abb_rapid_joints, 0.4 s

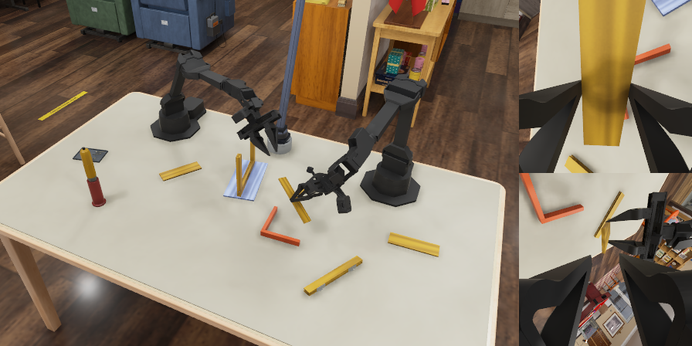R joints 65 31 54 -11 42 65, 370 122 1019, 46 66 -59, -25 74 63, 26. L joints 15 2 111 49 49 58, 447 245 925, 25 -66 -71, -88 16 -46, 43. Camera 1441 582 1843, -71 -33 -62, -43 90 0
T_ROB_R: MoveAbsJ [64.6,31.3,53.7,-11.1,42.3,65.4], vmax, fine, tool0;
T_ROB_R: g_MoveTo 26.5;
T_ROB_L: MoveAbsJ [15.1,2.2,110.5,49.1,48.9,58.2], vmax, fine, tool0;
T_ROB_L: g_MoveTo 42.7;

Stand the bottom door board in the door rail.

T_ROB_R: g_MoveTo 26.8;
T_ROB_L: MoveAbsJ [20.9,-1.7,115.0,56.7,45.6,59.6], vmax, fine, tool0;
T_ROB_L: g_MoveTo 38.4;
